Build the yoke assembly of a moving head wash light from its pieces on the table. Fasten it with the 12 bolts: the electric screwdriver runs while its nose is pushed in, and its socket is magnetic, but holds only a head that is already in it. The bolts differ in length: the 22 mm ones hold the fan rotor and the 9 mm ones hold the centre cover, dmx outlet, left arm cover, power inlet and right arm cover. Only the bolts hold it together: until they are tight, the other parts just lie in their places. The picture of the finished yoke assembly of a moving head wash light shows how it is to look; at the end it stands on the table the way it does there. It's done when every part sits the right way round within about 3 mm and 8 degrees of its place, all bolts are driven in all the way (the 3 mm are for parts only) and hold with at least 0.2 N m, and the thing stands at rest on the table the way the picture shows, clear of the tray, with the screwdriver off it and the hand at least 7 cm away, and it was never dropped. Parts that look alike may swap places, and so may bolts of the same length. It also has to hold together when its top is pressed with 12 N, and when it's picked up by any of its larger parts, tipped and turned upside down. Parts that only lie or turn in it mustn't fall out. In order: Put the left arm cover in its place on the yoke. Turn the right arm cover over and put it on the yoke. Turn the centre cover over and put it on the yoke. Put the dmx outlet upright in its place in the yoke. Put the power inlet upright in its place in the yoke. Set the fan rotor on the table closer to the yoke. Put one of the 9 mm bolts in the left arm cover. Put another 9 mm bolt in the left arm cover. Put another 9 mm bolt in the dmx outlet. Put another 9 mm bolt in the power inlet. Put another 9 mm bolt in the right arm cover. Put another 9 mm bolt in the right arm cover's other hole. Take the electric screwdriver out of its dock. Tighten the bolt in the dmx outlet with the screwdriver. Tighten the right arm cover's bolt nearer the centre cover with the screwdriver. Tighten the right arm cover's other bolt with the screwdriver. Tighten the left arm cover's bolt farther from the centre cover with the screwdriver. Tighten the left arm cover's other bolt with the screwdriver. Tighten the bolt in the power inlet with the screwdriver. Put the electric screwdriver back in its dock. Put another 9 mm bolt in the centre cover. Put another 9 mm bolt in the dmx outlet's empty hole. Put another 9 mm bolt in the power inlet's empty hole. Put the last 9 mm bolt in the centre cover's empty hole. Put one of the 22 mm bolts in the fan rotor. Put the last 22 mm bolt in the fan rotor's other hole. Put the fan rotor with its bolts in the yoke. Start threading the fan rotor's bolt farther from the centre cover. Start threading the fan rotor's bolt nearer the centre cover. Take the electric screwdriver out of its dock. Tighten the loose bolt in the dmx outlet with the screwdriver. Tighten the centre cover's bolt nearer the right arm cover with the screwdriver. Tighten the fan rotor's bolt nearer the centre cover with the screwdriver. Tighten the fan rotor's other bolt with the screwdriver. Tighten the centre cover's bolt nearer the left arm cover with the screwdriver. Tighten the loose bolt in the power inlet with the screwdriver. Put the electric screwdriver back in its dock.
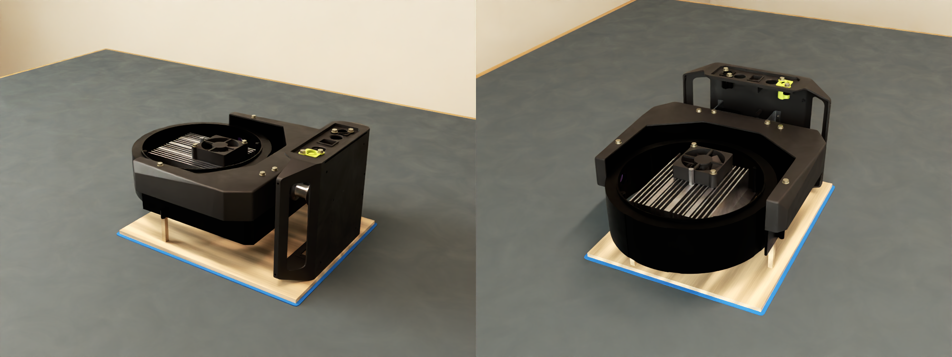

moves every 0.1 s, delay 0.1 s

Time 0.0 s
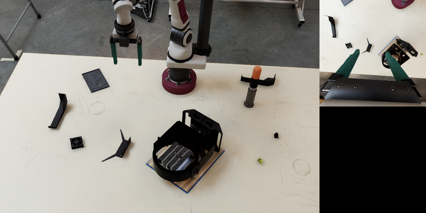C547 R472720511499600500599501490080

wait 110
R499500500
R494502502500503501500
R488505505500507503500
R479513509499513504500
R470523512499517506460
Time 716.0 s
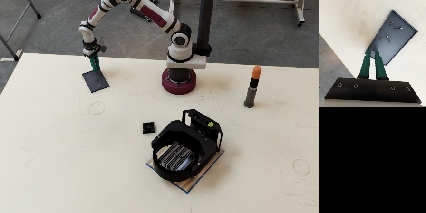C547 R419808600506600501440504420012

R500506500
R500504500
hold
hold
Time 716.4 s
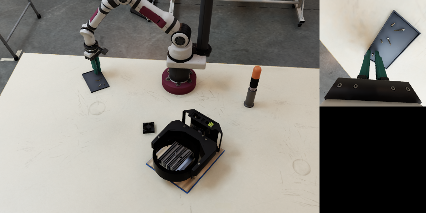C547 R420811600506600501440504420012

R500500500500500500488
hold
hold
hold
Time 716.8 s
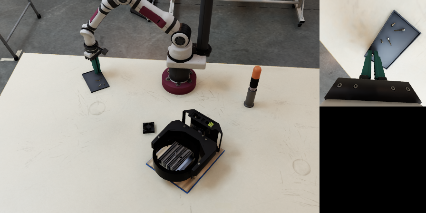C547 R420811600506600501440504420006

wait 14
R501498500
R501492499
R504486494499499498500
R514485482498496493500
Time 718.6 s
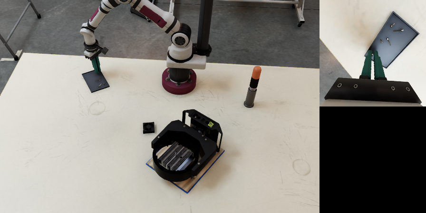C547 R420810600506600501440504420006

R524487471496494488500
R531491462495493484500
R535493457494493481500
R537496455493493481500
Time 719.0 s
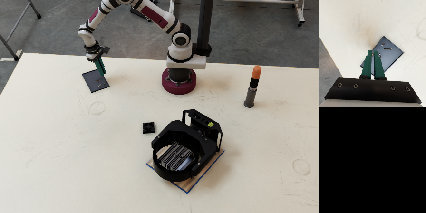C547 R431804586524597497449510415006

R537497455492493481500
R537499456493493481500
R537500456493493481500
R536500456493493481500
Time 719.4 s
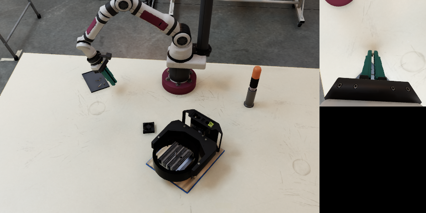C547 R446803568549587493462514409006

R536501455493493481500
R537501455493493481500
R537501456493493482500
R537500457493493482500
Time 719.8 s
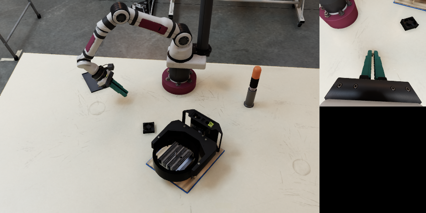C547 R461803549571570493476515404006

R536500458493493482500
R535499457493493482500
R535497457493493482500
R535496458493494482500
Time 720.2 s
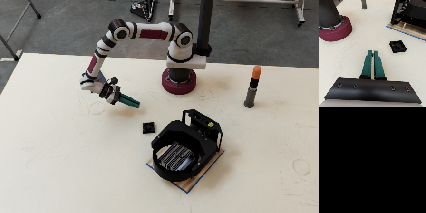C547 R477803532587549497491511401006

R534496460493495483500
R530499465494496485500
R523502473495497489500
R512507485497499494500
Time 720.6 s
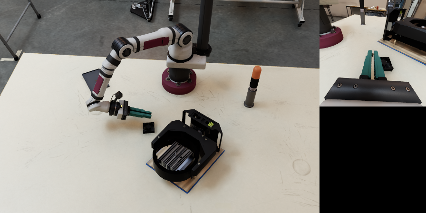C547 R490802516596528502501504400006

R504510495
R500507499
hold
R500501499
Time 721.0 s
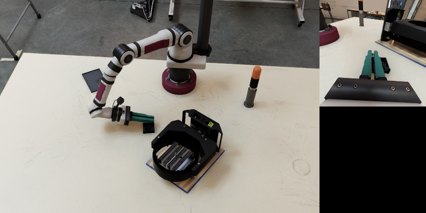C547 R492805514597525502502502400006

hold
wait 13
R500501500
R499503500
R499503500
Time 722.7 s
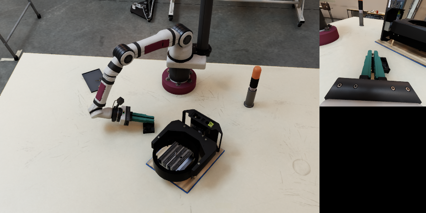C547 R492806513597525502502502400006

R500502500
hold
R500502500
hold
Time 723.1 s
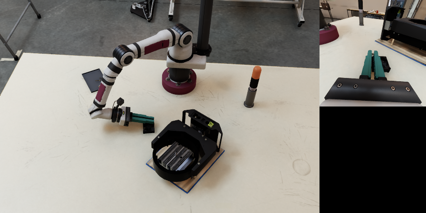C547 R492807513597525502502502400006

R500502500
hold
R500502500
hold
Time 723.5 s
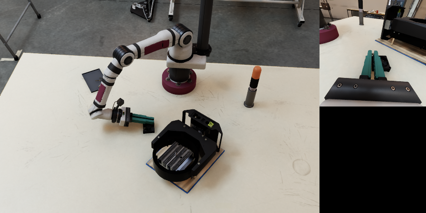C547 R492807513597525502502502400006

R500501500
hold
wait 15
R500500500500500500514
R500500500500500500506
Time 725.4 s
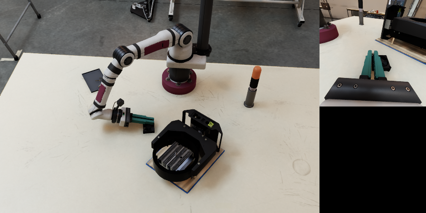C547 R492808513597525502502502400006

hold
hold
hold
hold
R500498500
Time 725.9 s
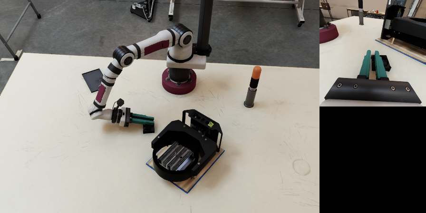C547 R492808513597525502502502400012

R500492500
R501488501497497501500
R504491502488488503500
R507495504479480505500
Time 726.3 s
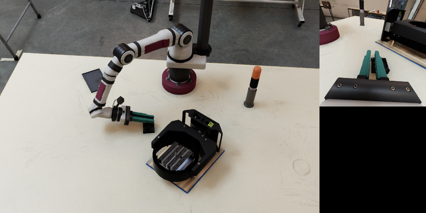C547 R492805514597526503503500400012

R507497505475475506500
R506498506473472505500
R505499505473471504500
R504499505474471502500
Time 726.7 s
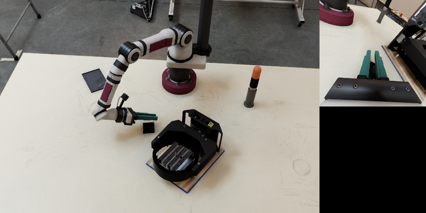C547 R495803516588540527542464416012

R502499505474470501500
R501499504474470500500
R500499504474469499500
R499499503475469499500
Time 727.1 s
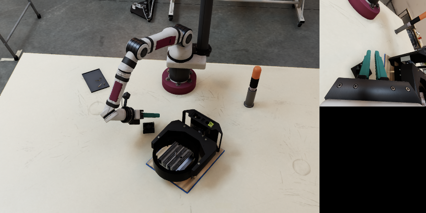C547 R497802518572554544570440461012

R499499503476468498500
R498499502476467497500
R497500501477467497500
R497500500477467497500
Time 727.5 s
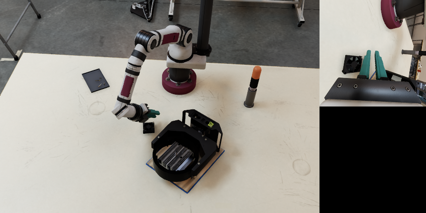C547 R496801520551570551572433520012

R498500499477467496500
R498500498478466496500
R498501498478466497500
R499501497478466498500
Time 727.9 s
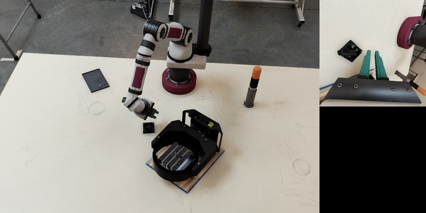C547 R495801520531584545544445571012

R499501496479466498500
R499501496479466499500
R500501496479466500500
R500501495480467502500
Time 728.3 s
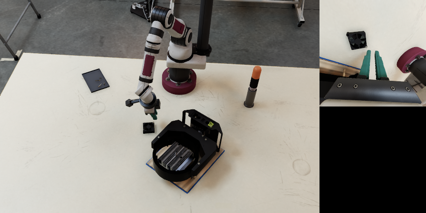C547 R495802519516594531505468595012

R499500495480468503500
R499500496482471504500
R499501497487478504500
R499501497492486503500
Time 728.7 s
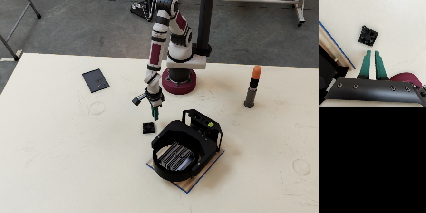C547 R494803518503600505457497590012

R499501499496494501500
hold
hold
R500500499500500500500
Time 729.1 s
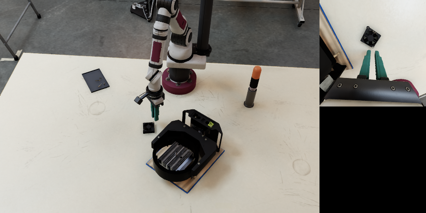C547 R494803517501600500450501586012

hold
R500500500
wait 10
R500501500
R497505498
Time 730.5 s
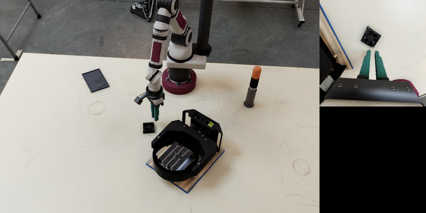C547 R494803517501600500449501586012

R494508497
R495510497
R497510498
R499507499
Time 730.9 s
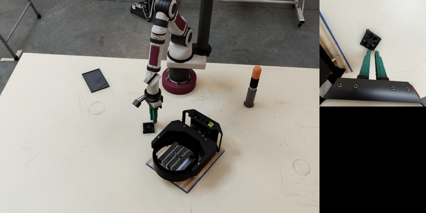C547 R492807516501600500449501586012

R500504499
R500502500
hold
hold
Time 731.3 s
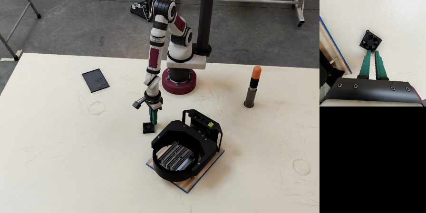C547 R492809516501600500449501586012

hold
R500500500500500500488
hold
hold
hold
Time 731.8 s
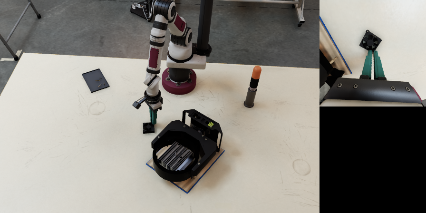C547 R492809516501600500449501586004

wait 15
R500498500
R500494500
R500489500
R500484500
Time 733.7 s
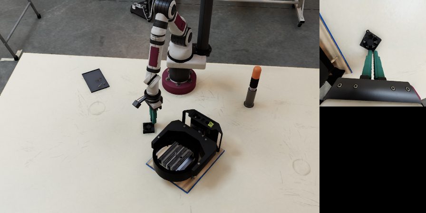C547 R492807516501600500449501586004

R505479497500497500500
R515473492500492500500
R524469487501488500500
R530466485501485500500
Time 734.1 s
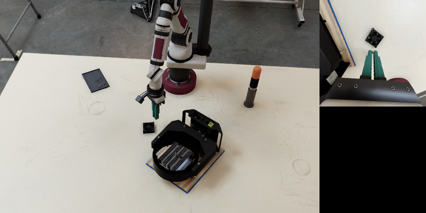C547 R496797514500600500443500582004

R533465485500483501500
R533464486500483501500
R534464486500483500500
R536465486500483500500
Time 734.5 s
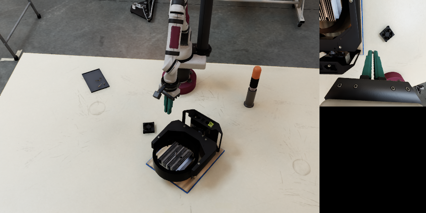C547 R509781508497600500425498566004

R540469486500483499500
R544476486501483498500
R544486487501484497500
R539498490501486496500
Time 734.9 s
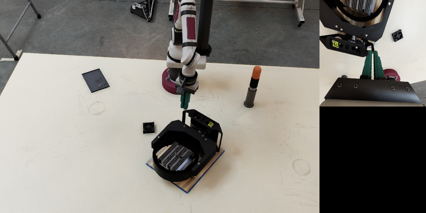C547 R526769502497600499411497546004

R528506494501490496500
R514510498
R504510499
hold
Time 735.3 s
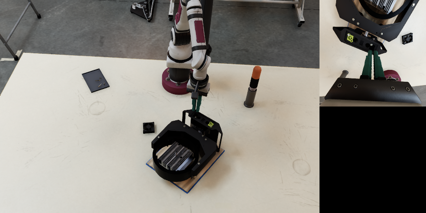C547 R535772499500600501407500536004

R500502500
hold
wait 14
R500501500
R499503500
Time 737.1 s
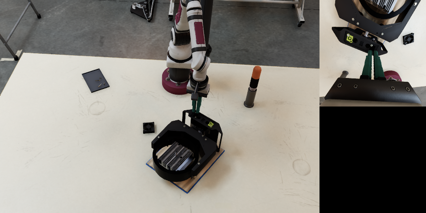C547 R535773499501600500407500536004

hold
R500502500
hold
R500502500
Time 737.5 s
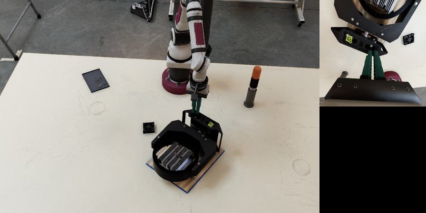C547 R535774499501600500407500536004

R500502500
R500502500
hold
R500501500
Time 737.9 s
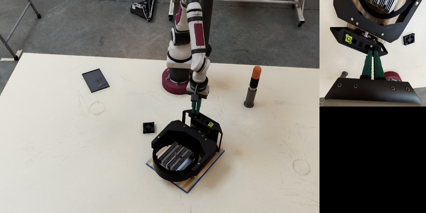C547 R535775499501600500407500536004

hold
hold
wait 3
R500500500500497500500
R500500500500492500500
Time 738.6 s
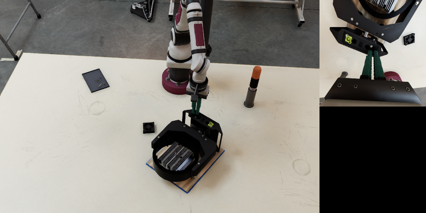C547 R535775499501600500406500535004

R500501500500492500500
R500501500500496500500
R500502500
R500502499
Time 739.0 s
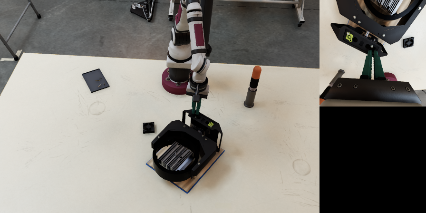C547 R535775499501600500404500527004

hold
hold
R500501501
hold
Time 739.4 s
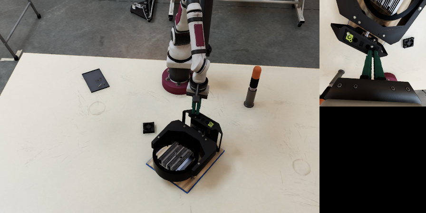C547 R535775499501600501404500527004

hold
R499501501
hold
R500502501
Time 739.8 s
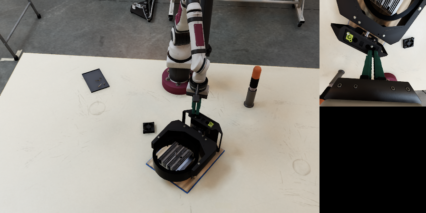C547 R535775499501600500404501527004

R500502500500501500500
R500502500500504500500
R500502500500517500500
R500502500501537500500
